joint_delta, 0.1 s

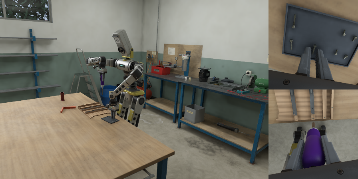R joints 93 24 -79 119 -83 100 86, 324 -44 307, 2 0 -100, 17 -98 0, 34. L joints 90 51 -136 100 -101 46 65, 384 297 21, 0 1 -100, 19 -98 -1, 11. Torso joints 454. Base. Camera 1187 1719 708, -57 -78 -25, -81 58 3

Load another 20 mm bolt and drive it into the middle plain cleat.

R494501494503492495500490 L462502531484482502497500 T506 B500500500
